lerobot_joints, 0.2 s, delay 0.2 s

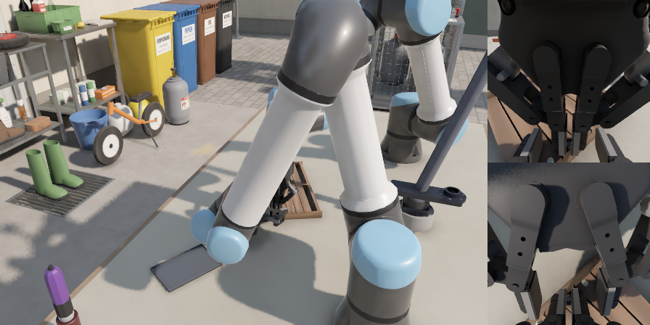R joints 49 28 101 131 90 -23, 359 129 812, 2 1 -100, 95 -31 1, 5. L joints -13 18 139 104 34 33, 365 146 808, -26 -90 -34, -96 27 0, 54. Camera 72 1046 1454, 34 -82 -47, -93 -38 -2
{"right_j1.pos": 49.2, "right_j2.pos": 28.3, "right_j3.pos": 101.0, "right_j4.pos": 130.8, "right_j5.pos": 90.4, "right_j6.pos": -22.6, "right_grip.pos": 6, "left_j1.pos": -12.5, "left_j2.pos": 17.7, "left_j3.pos": 138.9, "left_j4.pos": 104.0, "left_j5.pos": 34.3, "left_j6.pos": 32.5, "left_grip.pos": 63}

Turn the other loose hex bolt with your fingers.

{"right_j1.pos": 49.1, "right_j2.pos": 29.9, "right_j3.pos": 102.0, "right_j4.pos": 132.6, "right_j5.pos": 90.2, "right_j6.pos": -22.8, "right_grip.pos": 0, "left_j1.pos": -12.5, "left_j2.pos": 17.7, "left_j3.pos": 138.9, "left_j4.pos": 104.0, "left_j5.pos": 34.3, "left_j6.pos": 32.6, "left_grip.pos": 63}
